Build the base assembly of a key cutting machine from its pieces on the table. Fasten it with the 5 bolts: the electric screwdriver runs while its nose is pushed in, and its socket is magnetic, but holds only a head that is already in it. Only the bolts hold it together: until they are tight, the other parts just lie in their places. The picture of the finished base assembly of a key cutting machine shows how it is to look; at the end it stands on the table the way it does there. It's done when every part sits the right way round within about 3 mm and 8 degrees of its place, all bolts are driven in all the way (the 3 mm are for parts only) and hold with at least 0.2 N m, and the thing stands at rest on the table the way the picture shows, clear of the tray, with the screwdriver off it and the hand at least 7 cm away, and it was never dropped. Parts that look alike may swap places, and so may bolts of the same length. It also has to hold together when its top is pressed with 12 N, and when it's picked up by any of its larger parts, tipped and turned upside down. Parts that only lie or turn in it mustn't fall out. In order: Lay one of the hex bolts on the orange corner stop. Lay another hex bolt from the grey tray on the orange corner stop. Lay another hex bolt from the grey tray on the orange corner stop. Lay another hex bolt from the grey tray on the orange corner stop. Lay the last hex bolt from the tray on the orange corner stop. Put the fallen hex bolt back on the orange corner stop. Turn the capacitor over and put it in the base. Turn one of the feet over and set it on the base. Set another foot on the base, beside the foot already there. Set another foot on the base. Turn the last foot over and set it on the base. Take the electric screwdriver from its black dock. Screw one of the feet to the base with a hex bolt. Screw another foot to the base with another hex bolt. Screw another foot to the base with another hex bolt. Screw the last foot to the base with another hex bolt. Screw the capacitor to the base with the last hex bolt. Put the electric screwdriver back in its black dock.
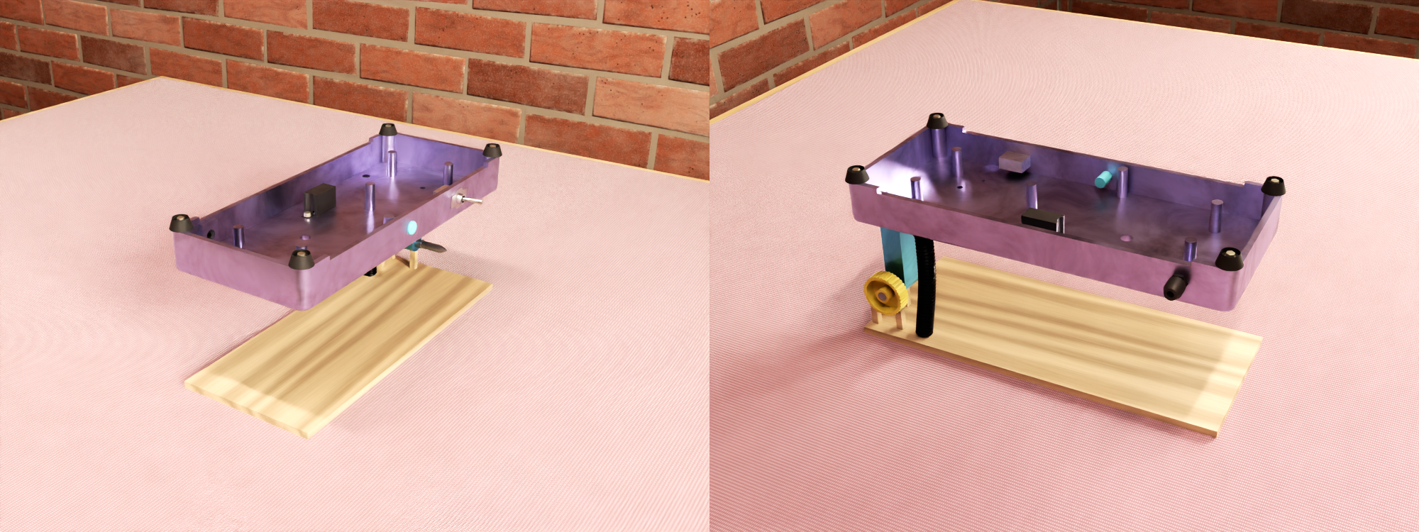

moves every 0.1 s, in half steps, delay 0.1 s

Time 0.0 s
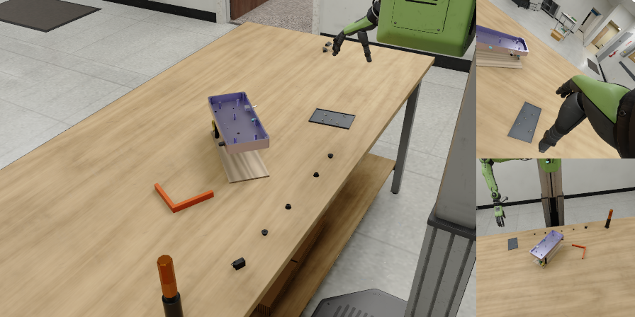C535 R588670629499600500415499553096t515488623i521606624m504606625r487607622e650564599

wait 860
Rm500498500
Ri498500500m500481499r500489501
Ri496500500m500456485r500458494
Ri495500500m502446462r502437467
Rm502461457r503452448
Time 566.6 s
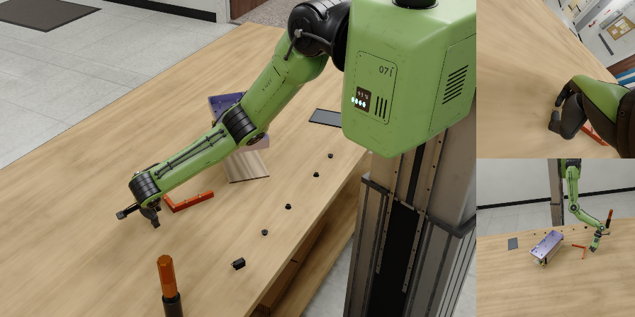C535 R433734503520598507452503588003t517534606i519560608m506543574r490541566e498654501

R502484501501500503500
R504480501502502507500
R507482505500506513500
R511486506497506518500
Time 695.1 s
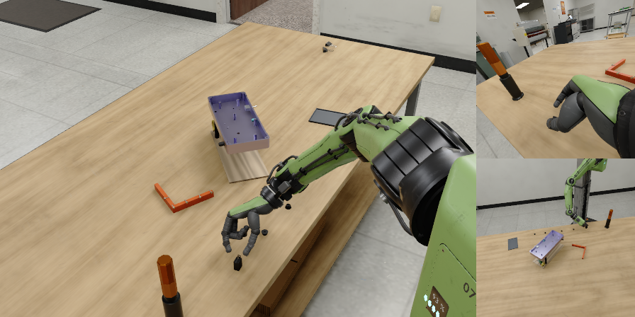C535 R492718460480570432404500529016t515525624i515568625m507543574r490540566e559633453

R492476504503490499500
R478482507511490498500
R466494511522494499500
R462506516530500499500
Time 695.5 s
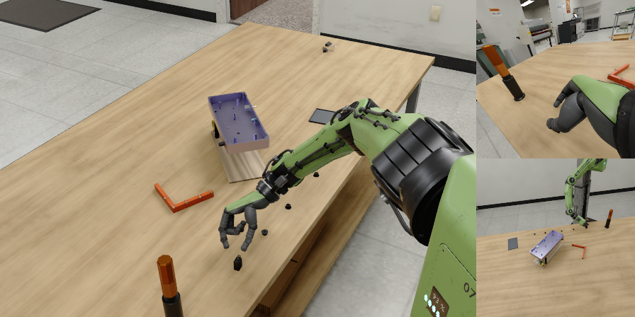C535 R490715461484573434403500524016t515525624i515568625m507543574r490540566e556629455

R460514515533502497500
R462514516535504498500
R461512518535504498500
R466510517535506498500
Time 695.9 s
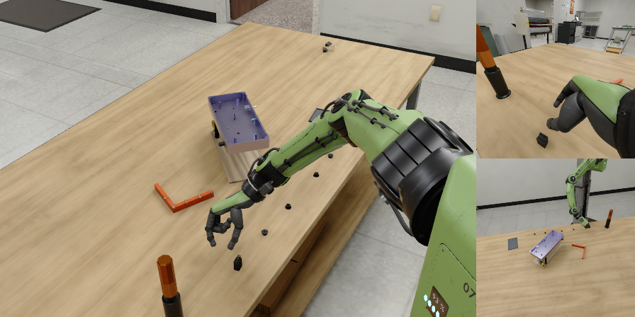C535 R481718465485587453403496524016t515525624i515568625m507543574r490540566e553625457

R468506518535506498500
R473504520534506495500
R478502519534508495500
R484502520534508495500
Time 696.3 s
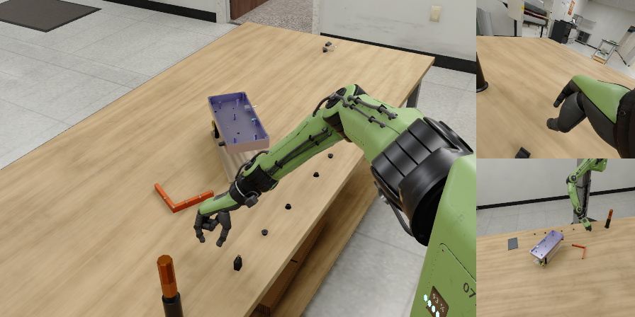C535 R474720471485596478404491526016t515525624i515568625m507543574r490540566e550623457

R491502518534510494500
R497502518533512493500
R506502519531512492500
R515502518531514492500
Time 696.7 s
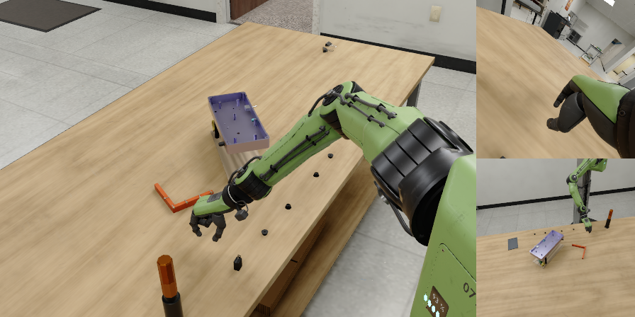C535 R472721476489599504405489531016t515525624i515568625m507543574r490540566e549622458

R520502516529516490500
R527502514528516489500
R533502514526518488500
R543500512526520488500
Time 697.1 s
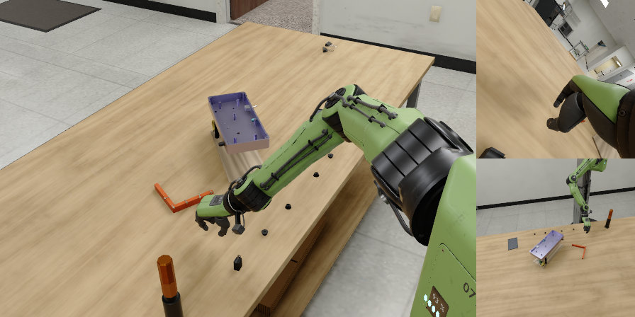C535 R477721481498596526409488539016t515525624i515568625m507543574r490540566e551624457

R550500508525522486500
R554500503523522483500
R558500498521522482500
R562500495520522482500
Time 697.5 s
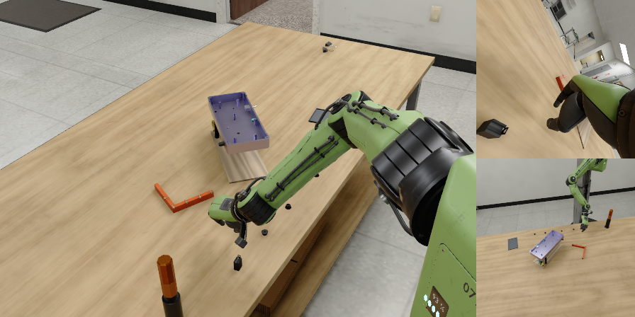C535 R488721483514589543415489551016t515525624i515568625m507543574r490540566e554627456

R562498493518522481500
R562496489518522481500
R561494486516520480500
R554492486513518481500
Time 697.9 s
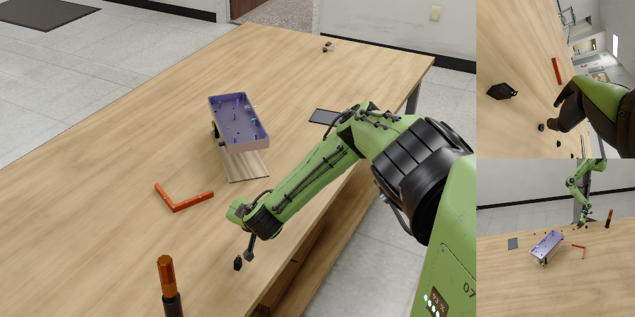C535 R502720482533580551423492563016t515525624i515568625m507543574r490540566e558632454

R547490488512516485500
R540492489509514486500
R531492490507512488500
R517496494505506493500
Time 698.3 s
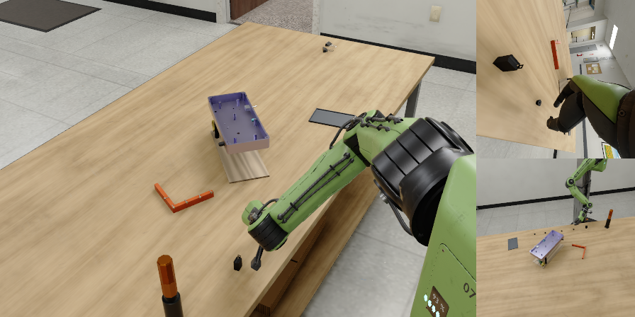C535 R514717480548570552430495571016t515525624i515568625m507543574r490540566e561635452

hold
hold
R500500500
hold
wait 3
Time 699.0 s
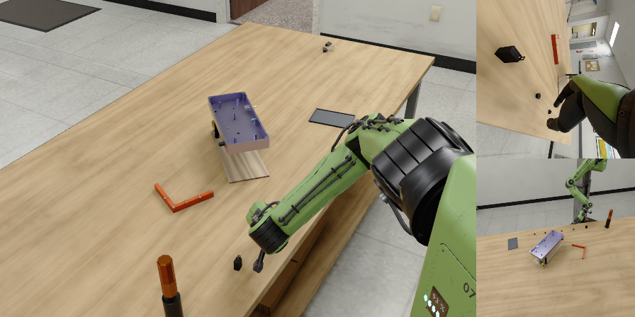C535 R516717479552568552432496573016t515525624i515568625m507543574r490540566e561636452

R497498497500500500500 B500500506
R484496492498498499500 B500500520
R460492481496492499500 B500500539
R445488471494490500500 B500500553
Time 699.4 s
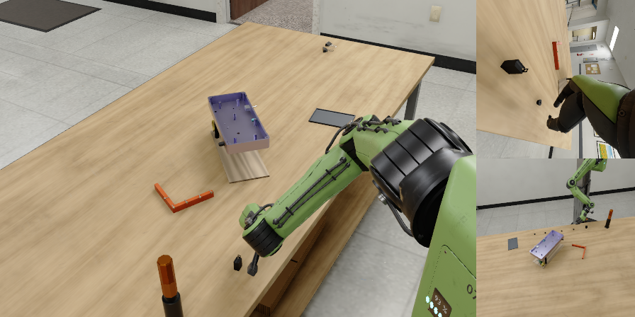C535 R508716475549568554428497570016t515525624i515568625m507543574r490540566e558637451

R447488470494490500500 B500500558
R468492477496492499500 B500500554
R494498493 B500500543
R520504516502504501500 B500500525
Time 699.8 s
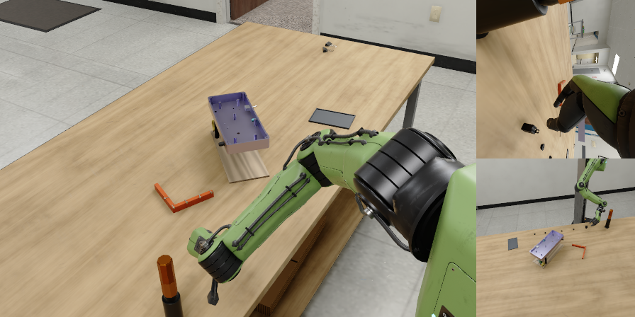C535 R479714454536570562414500551016t515525624i515568625m507543574r490540566e537639443

R539508534506510502500 B497500512
R539508534506510502500 B486500515
R517502513501504503500 B470499530
R488494485497496501500 B457498545
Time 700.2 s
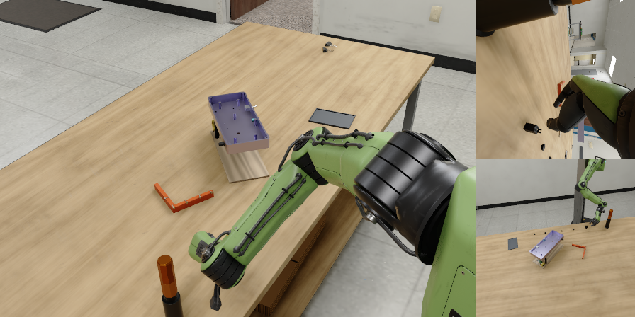C535 R481716455536568564414497551016t515525624i515568625m507543574r490540566e535638443

R473488469494492498500 B450498553
R477492470496492499500 B450498553
R485498484 B456498548
R499502502500500500500 B468499536
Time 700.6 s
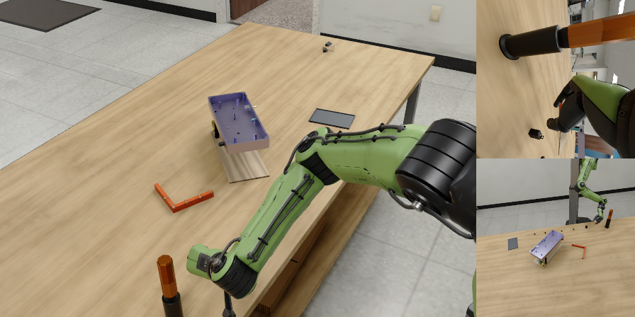C535 R479714443522570568405499532016t515525624i515568625m507543574r490540566e536639444

R516508525504506501500 B483499518
R529512543506510502500
R531512543506510502500
R522508532504508501500
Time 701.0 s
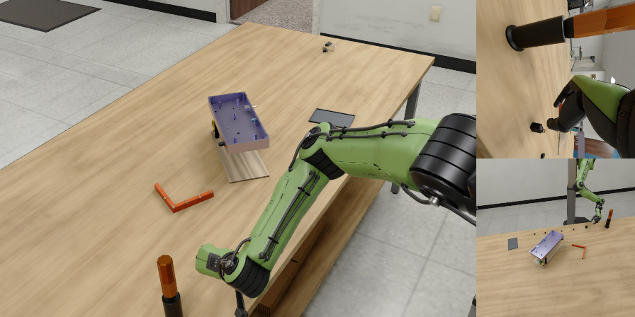C535 R483716447521569570405497531016t515525624i515568625m507543574r490540566e538638446

R515504518
hold
hold
R499498497500500500500
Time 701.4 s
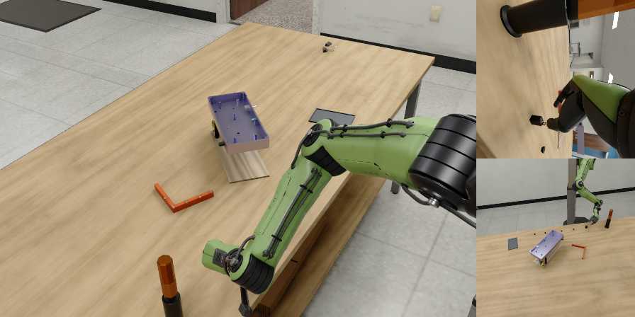C535 R487717451523568570406496535016t515525624i515568625m507543574r490540566e539636447

hold
hold
hold
hold
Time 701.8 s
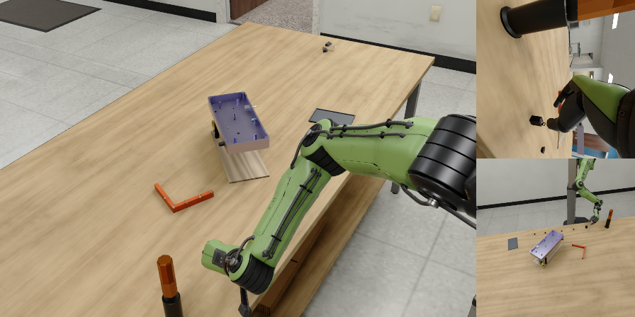C535 R486717451523568570406496535016t515525624i515568625m507543574r490540566e539636447

hold
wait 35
R501502503
R508514512498502499500
R515524523496502499500
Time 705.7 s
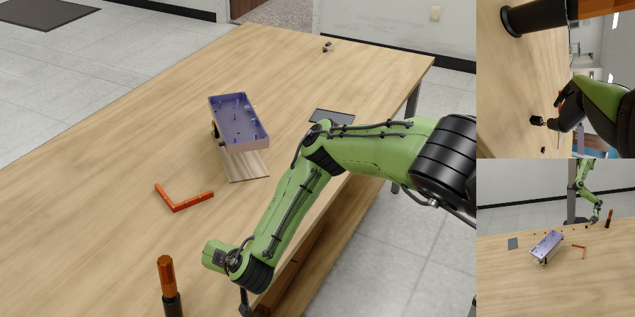C535 R487717452523568570406496535016t515525624i515568625m507543574r490540566e539636447

R519532529496502499500
R519534529494504498500
R513532522496506499500
R506528513496506499500
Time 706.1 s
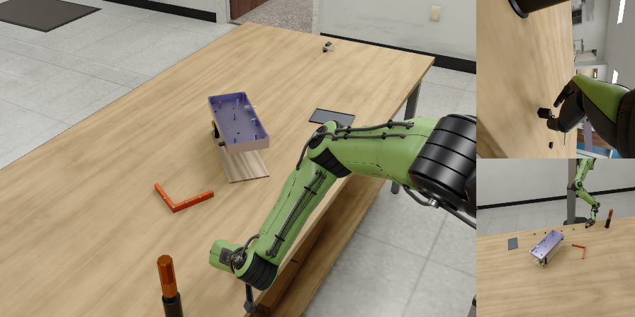C535 R491724458526570567407499538016t515525624i515568625m507543574r490540566e542638448

R502522505496506499500
R499514502498504499500
hold
hold
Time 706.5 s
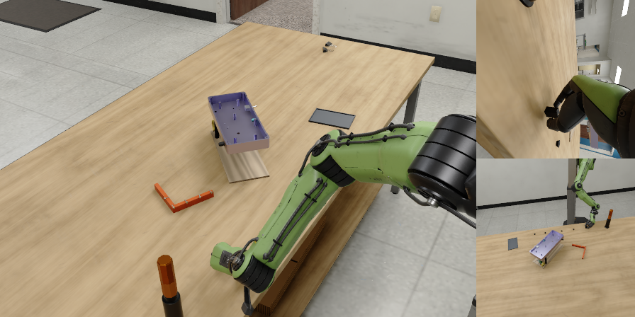C535 R491729459529571564409500541016t515525624i515568625m507543574r490540566e544642446

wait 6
R502502501
R502502501501502498500
hold
R501500498500500500500
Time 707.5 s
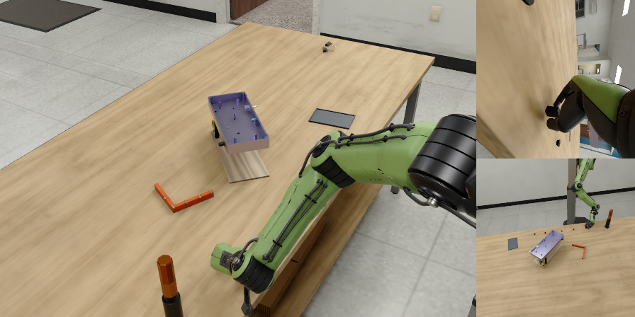C535 R491729459530570565409501542016t515525624i515568625m507543574r490540566e544642446

hold
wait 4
Rt500504500i500497500
Rt500505500i500496500
Rt500505500i500496500
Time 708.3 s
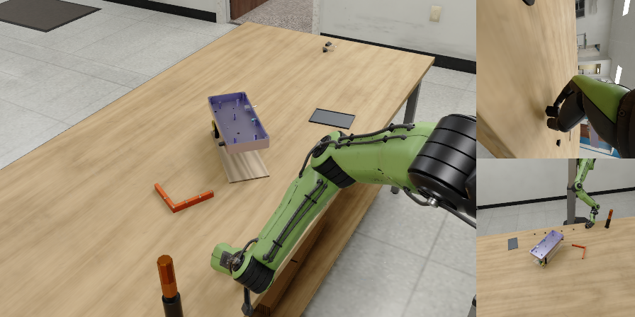C535 R492729459530570564409501541013t515527624i515567625m507543574r490540566e544642446

Rt500504500i500496500
Rt500504500i500496500
Rt500504500i500496500
Rt500504500i501496500
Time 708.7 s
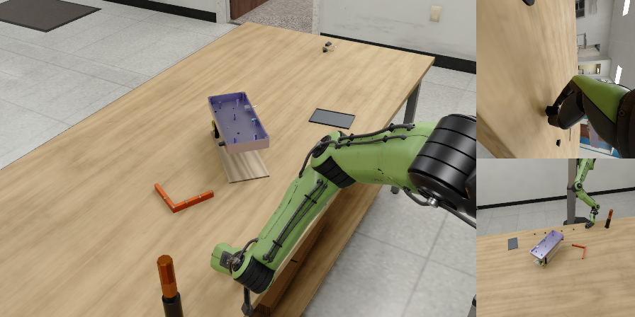C535 R491729459530570564409501541006t515532624i515563625m507543574r490540566e544642446

Rt500504500i501496500
Rt500502499i500499499
Rt501506498i501495498m500500499r500500499
Rt501508497i501492497m500500497r500500497
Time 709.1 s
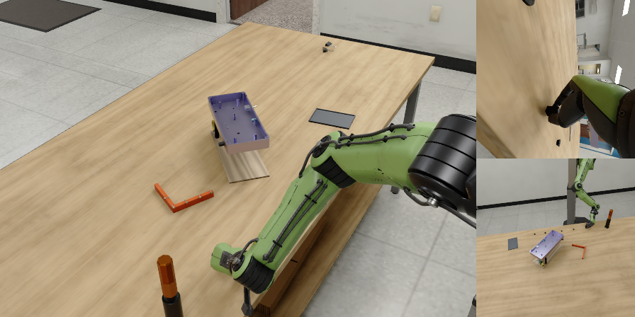C535 R492729459530570564409501541002t515534624i516560625m507543574r490540566e544642446

hold
Rm500500497r500500497
Rm500500497r500500497
Rm500500497
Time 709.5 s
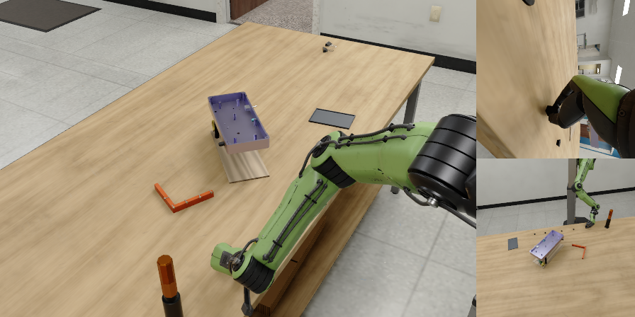C535 R491729459530570564409501541001t515535624i516560625m507543571r490540562e544642446

Rm500500497r500500497
Rm500500497
Rm500500497r500501497
Rm500500497
Rm500500497
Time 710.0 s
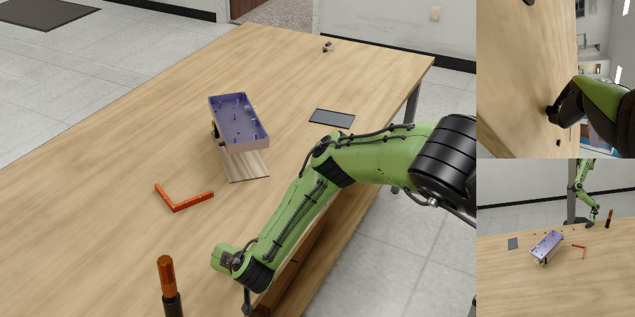C535 R492729459530570564409501541001t515535624i516560625m507544566r490541557e544642446

Rm500501498r500501499
hold
Rr499502499
Rm500501499
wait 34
R500498500
R500490500
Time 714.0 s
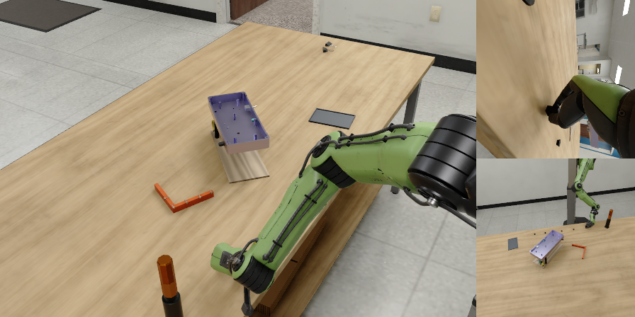C535 R492729459530570564409501541002t515535624i516560625m507545562r489543556e544642446

R500474500e500474500
R500458500e501456496
R500446500e501446496
R502446501e501444496
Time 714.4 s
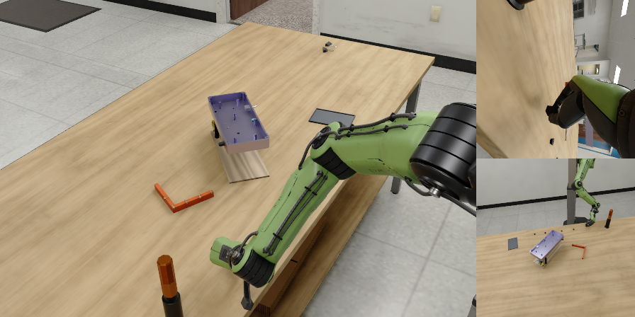C535 R491722459529570565409500541002t515535624i516560625m507545562r489543556e544637446

R502452501e504448495
R500462500i501492498e502460494
R500478500
hold
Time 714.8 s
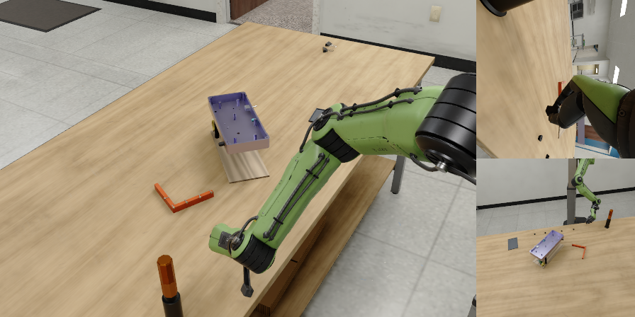C535 R491713459530570565409500541002t515535624i516560625m507545562r489543556e544627446

R500500500
hold
hold
hold
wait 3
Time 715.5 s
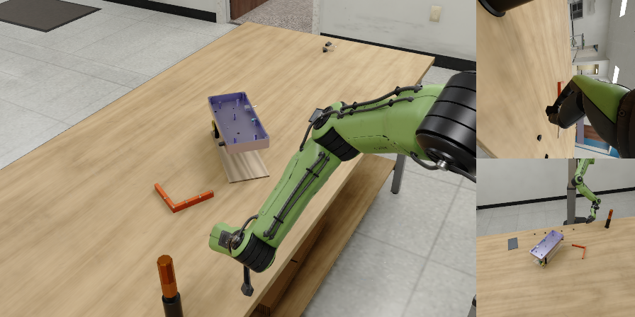C535 R492713459529570565409500541002t515535624i516559625m507545562r489543556e544626446

R500500500500500500500
R501492498
R501476498e501476498
R500458500e501456496
R499446502e501446496
R500444500e501444496
